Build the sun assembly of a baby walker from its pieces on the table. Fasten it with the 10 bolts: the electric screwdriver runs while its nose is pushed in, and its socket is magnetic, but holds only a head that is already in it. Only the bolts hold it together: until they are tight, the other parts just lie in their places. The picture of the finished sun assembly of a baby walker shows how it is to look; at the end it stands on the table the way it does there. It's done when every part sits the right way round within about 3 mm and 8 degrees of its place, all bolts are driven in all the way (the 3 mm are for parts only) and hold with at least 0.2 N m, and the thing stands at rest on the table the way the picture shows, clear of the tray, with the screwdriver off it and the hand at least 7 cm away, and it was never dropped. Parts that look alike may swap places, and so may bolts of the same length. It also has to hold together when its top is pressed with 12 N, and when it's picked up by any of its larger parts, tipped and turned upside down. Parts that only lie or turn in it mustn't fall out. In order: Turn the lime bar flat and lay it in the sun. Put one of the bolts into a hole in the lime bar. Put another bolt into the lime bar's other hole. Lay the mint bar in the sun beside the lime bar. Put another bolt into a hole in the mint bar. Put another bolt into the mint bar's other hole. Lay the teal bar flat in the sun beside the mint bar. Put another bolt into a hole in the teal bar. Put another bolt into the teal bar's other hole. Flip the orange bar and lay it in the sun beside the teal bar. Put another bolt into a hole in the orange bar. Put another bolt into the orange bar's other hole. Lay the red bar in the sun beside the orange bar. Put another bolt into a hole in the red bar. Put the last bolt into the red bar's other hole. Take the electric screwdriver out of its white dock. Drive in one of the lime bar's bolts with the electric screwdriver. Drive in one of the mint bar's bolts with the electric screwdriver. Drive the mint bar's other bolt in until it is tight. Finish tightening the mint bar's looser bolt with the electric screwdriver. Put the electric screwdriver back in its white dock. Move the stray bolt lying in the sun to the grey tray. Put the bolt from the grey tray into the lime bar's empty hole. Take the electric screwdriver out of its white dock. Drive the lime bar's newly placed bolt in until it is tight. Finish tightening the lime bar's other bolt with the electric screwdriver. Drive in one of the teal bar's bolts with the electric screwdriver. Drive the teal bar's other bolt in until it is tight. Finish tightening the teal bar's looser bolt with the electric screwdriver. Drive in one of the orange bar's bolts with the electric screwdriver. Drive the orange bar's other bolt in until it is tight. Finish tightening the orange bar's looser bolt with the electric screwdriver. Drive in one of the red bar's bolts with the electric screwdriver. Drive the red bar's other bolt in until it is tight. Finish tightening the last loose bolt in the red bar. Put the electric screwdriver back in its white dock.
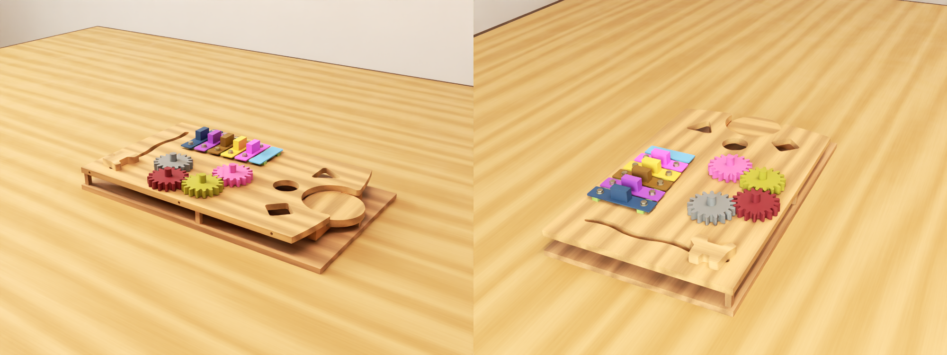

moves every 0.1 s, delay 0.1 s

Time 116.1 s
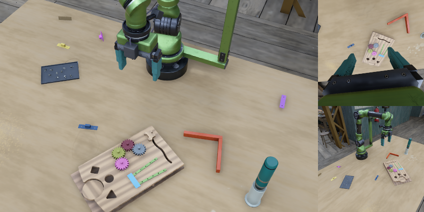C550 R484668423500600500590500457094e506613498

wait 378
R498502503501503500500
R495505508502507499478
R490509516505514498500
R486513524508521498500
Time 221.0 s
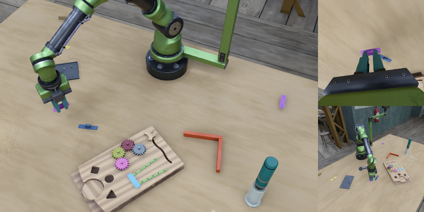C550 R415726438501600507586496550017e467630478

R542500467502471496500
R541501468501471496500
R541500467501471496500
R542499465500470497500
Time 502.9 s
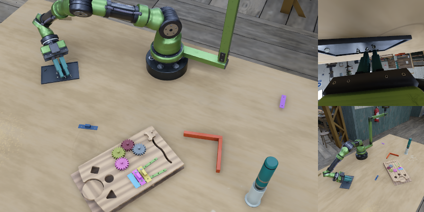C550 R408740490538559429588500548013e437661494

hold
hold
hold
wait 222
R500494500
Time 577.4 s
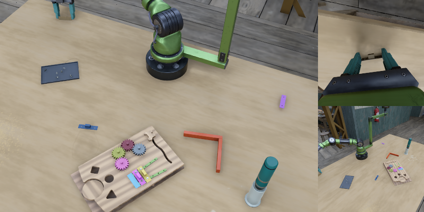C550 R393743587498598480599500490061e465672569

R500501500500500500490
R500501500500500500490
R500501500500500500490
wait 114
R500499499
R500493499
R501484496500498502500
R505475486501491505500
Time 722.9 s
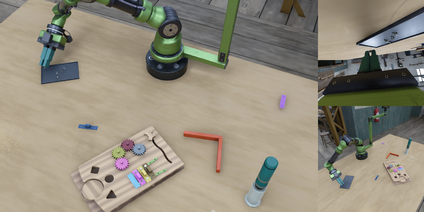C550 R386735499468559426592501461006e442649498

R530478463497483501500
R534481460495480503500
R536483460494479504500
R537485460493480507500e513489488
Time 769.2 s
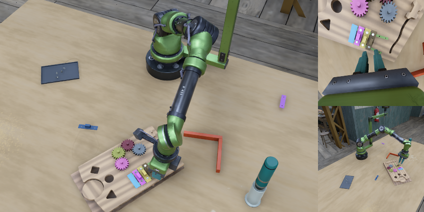C550 R498730377491599507540497592027e528649443

R531493504489479473538
R533490505486479474500
R535488506484480475500
R535488508483480476500
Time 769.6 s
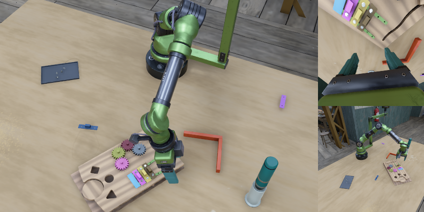C550 R512726379530595493510504599080e519639449

R535490511481481477500
R535491514479482477500
R534492515476484477500
R533494516475487477500
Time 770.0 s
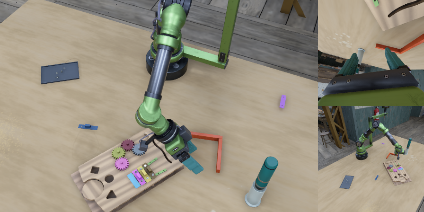C550 R528721383565574481488534593080e510633454

R532493514473492478500
R531491511471497479500
R530489508470503481500e492508493
R530488505471510483500
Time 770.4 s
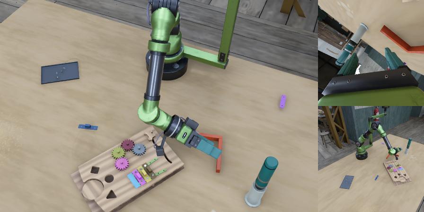C550 R541718388585543469492568573080e503634453

R533486504473517486500
R536486505477522489500
R537492509485524493500
R537498512494525496500
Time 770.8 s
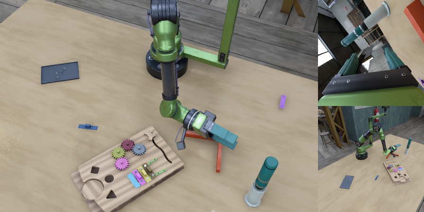C550 R557711391579500439524592532080e503638449

R535502515503524499500
R532505519511523501500
R528508521518523501500
R521511521524522499500e525488515
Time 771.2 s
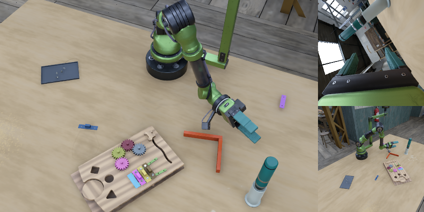C550 R573712398553501415536591523080e514640448

R518513522528520496500
R518512523531518492500
R522510528532515490500
R527508537532511490500e501488514
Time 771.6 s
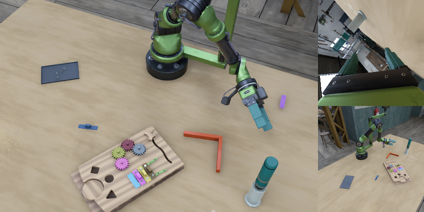C550 R583717408527535410551574544080e523633455

R531508544532507491500
R532510546531503494500
R532511548530498498500e501505494
R530514549529492502500
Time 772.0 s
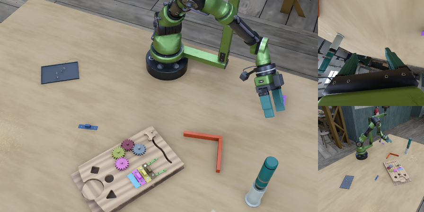C550 R596721426525570433565539565080e524630460

R525517547526488506500
R517519542523485508500e505526474
R510517535519484507500
R505512525513487505500
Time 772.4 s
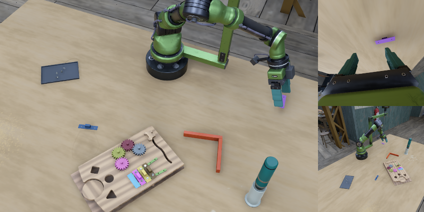C550 R608728447527592471551512585080e526637452

R502508516509491504500
R501504510506494503500
R501502505503497501500
R500501502
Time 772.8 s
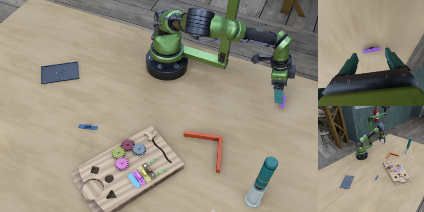C550 R610732456524597490537501593080e527645446

hold
hold
hold
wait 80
R500502500
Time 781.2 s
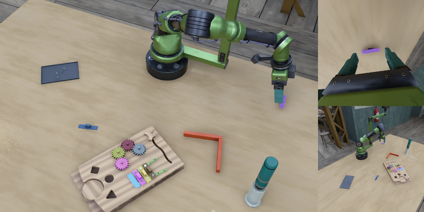C550 R610732456524597491537500593080e527645446

R501506499
R501512499
R501517499
R501519499500501500500
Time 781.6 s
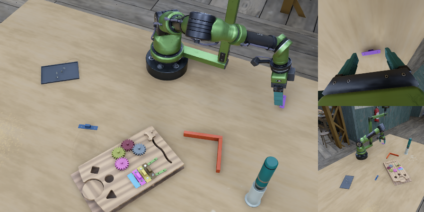C550 R610736456524597491537500593080e528647445

R501516499
R500510499
R500506500
R500504500
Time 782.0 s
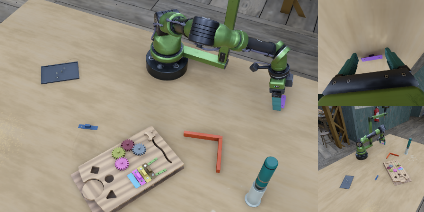C550 R611742455524597491538500593080e530650444

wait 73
R500500500500500500460
R500500500500500500460
R500500500500500500460
hold
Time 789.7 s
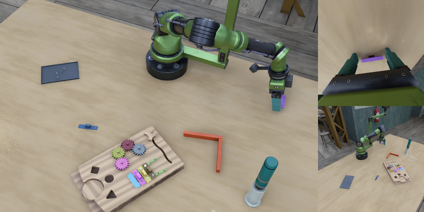C550 R611743455524597491538500593080e530650443

R500500500500500500460
R500500500500500500460
R500500500500500500490
R500500500500500500490
R500500500500500500490
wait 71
R500497500
R500491500
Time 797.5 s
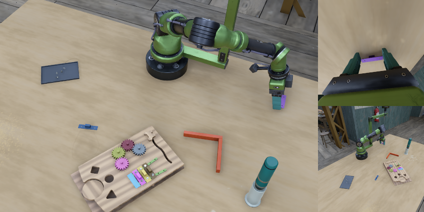C550 R611743455524597491538500593064e530650443

R496481497499499503500
R490471490497497509500
R483469485496492516500
R477476483496487523500
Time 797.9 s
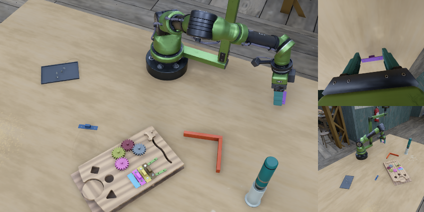C550 R607733452515598488534506594064e528646446

R474487481495482527500
R476496480495479527500
R478501480495477525500
R480501481496476524500
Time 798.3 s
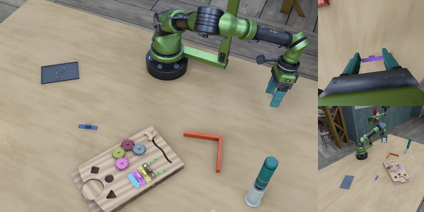C550 R597728444481596482501519598064e533645448

R482499482496475523500
R484496482494474521500
R486495481493473520500
R488497480492474521500
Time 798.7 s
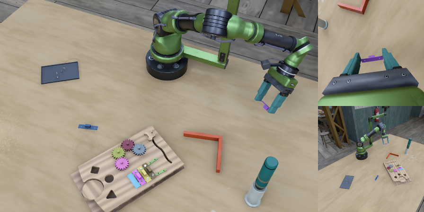C550 R590727437462586466462519591064e540648449

R489502480492475522500e509514495
R491509480491477522500e509524489
R493516483492480519500
R495520488493485515500
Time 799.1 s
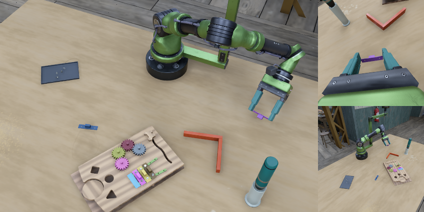C550 R584728428454566441426509567064e543654447

R496521492495490510500
R498517496498495504500e503518493
R499513499500498501500
R500508500e499511495
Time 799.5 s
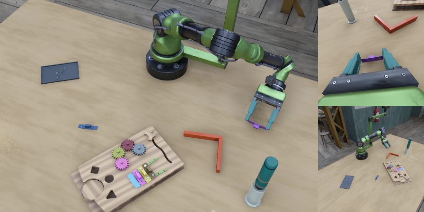C550 R583737425455554429415500553064e547662445

R500505500
hold
hold
hold
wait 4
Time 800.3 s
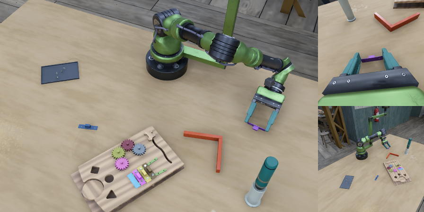C550 R583739424456554429415500553064e547665444

hold
R500500500500500500516
hold
hold
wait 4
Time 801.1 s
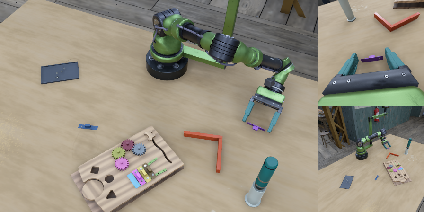C550 R583739424456554429415500553080e547665444

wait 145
R501497500
R501491500
R502483497497499498500
R504475492491496494500e493486502
R507471488484492490500
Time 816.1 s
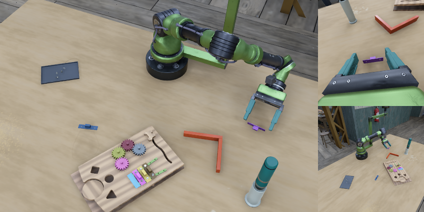C550 R583735424457553427415502552080e546662445

R510472485479488486500
R512474483478485482500e486491497
R512477483479483480500
R511481484481482479500
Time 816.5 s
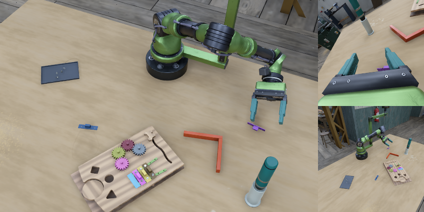C550 R587723417480536409411533532080e541656444

R510486485484480478500e475506486
R510490487488478478500
R509493491493476478500
R509494494500474481500
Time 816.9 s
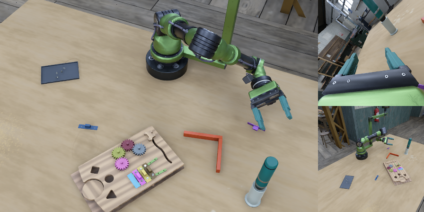C550 R592716411518512402424564494080e530658439

R510495497507473487500
R510499500512474496500
R507504502516478506500
R504508502517482513500
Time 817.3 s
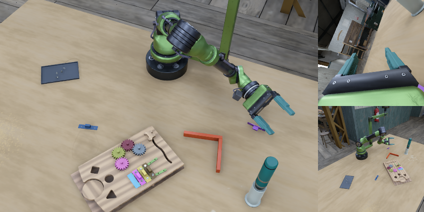C550 R595714409551510415444579476080e514649441

R499511504518485517500e485464531
R494512504520488519500
R492511505522491518500
R491509508525493516500
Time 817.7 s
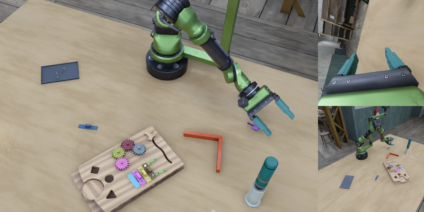C550 R595719410565547440432572483080e508632454

R491505511527495514500
R492501514530497512500e515488520
R493500516533500511500e512497506
R491503516533503512500
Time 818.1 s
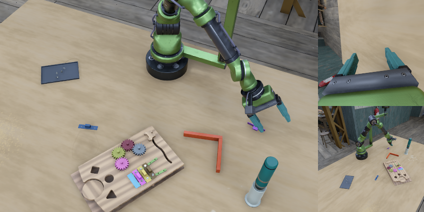C550 R592721415556578472420559503080e513624465

R491507516532505512500
R491512514531508513500
R490515512528509514500
R490515509523509514500
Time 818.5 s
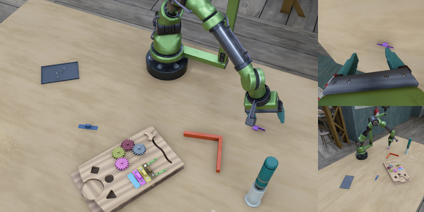C550 R588724421540591510413535534080e518628460

R491514507517508513500
R493511505512506510500
R495507504508504507500
R497504503504503505500
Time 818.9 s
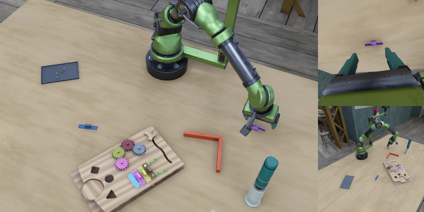C550 R584730424526591532414507550080e524635453

R499502501502501503500
hold
R500501500500500500500
hold
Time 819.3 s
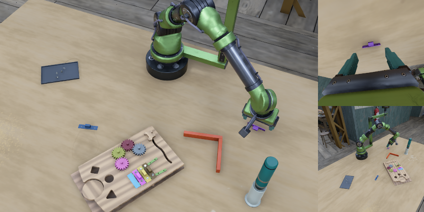C550 R583731425522591535415500553080e526637452

hold
hold
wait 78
R499503500
R498509500
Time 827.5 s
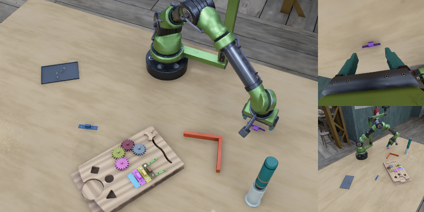C550 R583731425522591535415500553080e526637452

R498515500500501500500
R498519500
R498518500
R499514500
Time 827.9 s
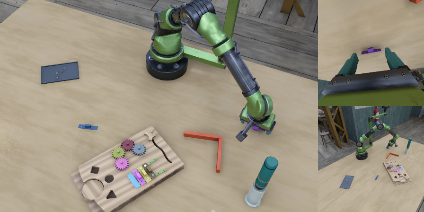C550 R583737425523591535415500553080e526639450

R499510500
R500506500
R500503499
hold
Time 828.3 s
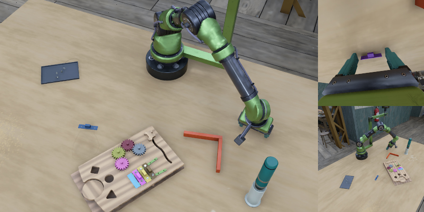C550 R582742425523591535415500553080e526642448

R500500500
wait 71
R500500500500500500460
R500500500500500500460
R500500500500500500460
hold
hold
